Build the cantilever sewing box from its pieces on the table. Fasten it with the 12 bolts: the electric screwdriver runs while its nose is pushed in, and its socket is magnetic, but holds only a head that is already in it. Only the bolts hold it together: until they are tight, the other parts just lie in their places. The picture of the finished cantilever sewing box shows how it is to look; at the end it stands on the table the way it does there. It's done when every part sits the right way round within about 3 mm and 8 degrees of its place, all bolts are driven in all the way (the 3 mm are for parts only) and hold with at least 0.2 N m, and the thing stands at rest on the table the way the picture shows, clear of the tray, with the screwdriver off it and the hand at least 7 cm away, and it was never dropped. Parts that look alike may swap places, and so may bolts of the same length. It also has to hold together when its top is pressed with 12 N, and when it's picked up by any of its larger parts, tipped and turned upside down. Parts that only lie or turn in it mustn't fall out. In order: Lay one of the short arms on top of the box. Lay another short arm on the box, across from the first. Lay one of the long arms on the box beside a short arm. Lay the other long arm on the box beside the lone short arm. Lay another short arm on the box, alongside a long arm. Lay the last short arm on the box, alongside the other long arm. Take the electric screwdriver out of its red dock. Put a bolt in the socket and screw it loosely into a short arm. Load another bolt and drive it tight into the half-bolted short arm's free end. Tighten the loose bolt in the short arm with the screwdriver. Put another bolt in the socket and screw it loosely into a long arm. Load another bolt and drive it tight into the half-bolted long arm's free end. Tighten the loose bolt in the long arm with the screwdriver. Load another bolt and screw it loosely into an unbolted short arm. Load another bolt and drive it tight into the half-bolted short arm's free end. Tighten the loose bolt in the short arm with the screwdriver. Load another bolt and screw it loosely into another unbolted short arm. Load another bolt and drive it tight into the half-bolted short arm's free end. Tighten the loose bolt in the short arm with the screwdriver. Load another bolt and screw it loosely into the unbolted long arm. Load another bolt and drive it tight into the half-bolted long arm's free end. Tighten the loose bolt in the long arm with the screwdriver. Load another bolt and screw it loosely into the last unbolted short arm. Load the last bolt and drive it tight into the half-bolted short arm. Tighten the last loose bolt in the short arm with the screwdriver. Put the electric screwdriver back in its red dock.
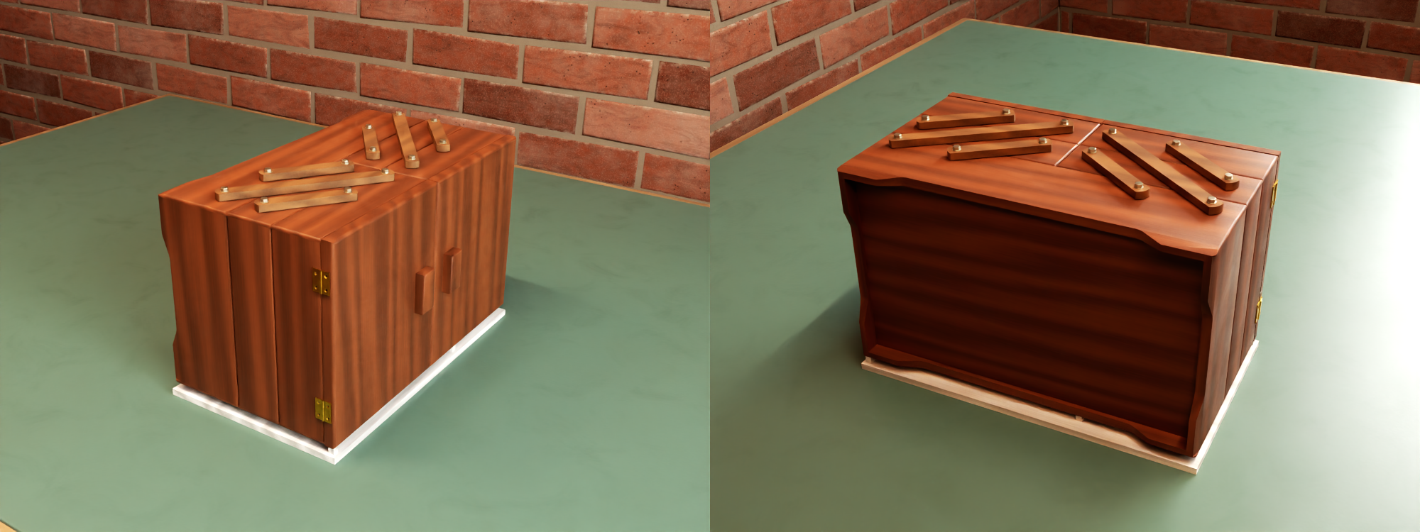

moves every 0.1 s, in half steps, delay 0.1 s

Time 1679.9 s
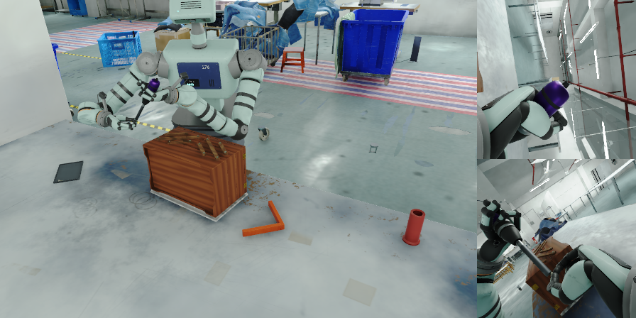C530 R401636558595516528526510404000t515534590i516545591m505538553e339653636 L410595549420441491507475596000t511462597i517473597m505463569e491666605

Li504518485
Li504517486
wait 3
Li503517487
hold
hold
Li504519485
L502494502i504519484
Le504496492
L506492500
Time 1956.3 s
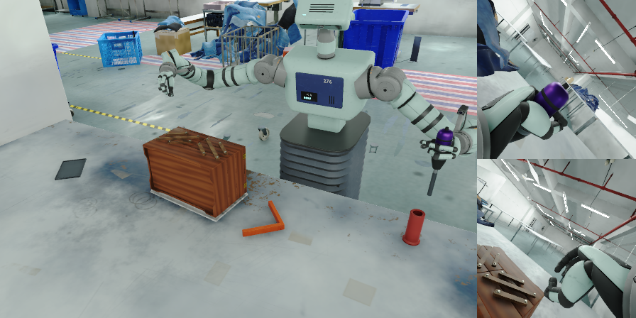C530 R431612558511579440473445421005t515527590i515552591m506536562e459628659 L609610449400492501501495600000t511462597i517474597m505463569e680652531

hold
Li504519484
hold
hold
Li504518486
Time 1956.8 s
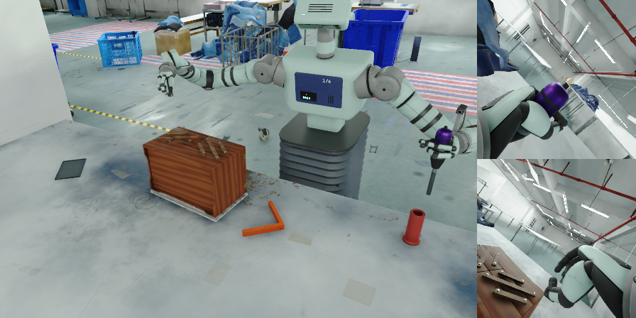C530 R431612558512579440473445421005t515527590i515552591m506536562e459628659 L609610449400492501501495600000t511462597i517474597m505463569e680652531

hold
hold
Li504519484
hold
hold
Li504518486
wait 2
Li504519484
hold
L499500503
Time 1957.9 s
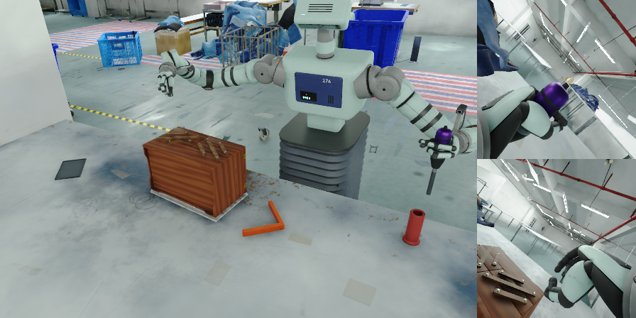C530 R430612559512579440473445421005t515527590i515552591m506536562e459628659 L609610449400492501501495600000t511462597i517473597m505463569e680652531

L495506507i504518486
L489516510
L486528512
L487532511i504519484
L492530506
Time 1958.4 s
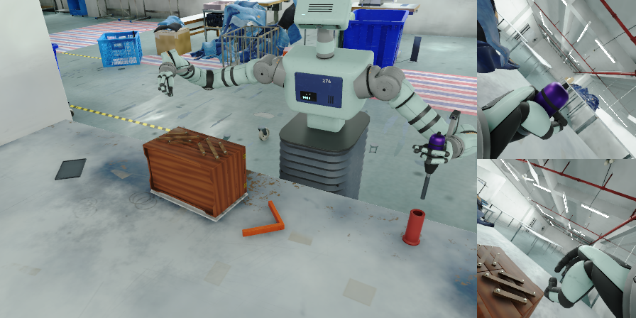C530 R430612559512579440473445421005t515527590i515552591m506536562e459628659 L606617451400492500501495600000t511462597i517473598m505463569e678656534

L496524504
L499516503i504518486
L501508502
hold
Li504519484
